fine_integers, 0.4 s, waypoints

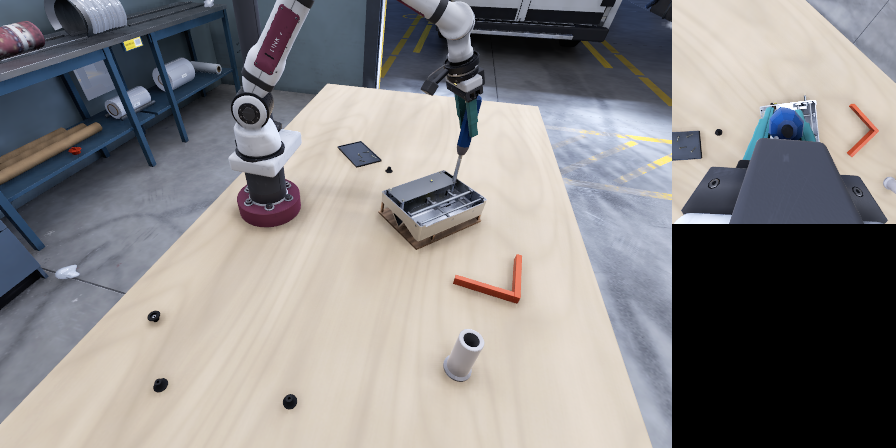R 474 167 230, 31 21 -93, 57 -82 1, 29. Camera 400 -648 591, -23 71 -66, 95 30 0
47412,16726,23032,-28503,-8876,-5587,2920

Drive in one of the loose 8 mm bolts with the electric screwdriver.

47275,16526,23033,-27481,-11025,-5286,14
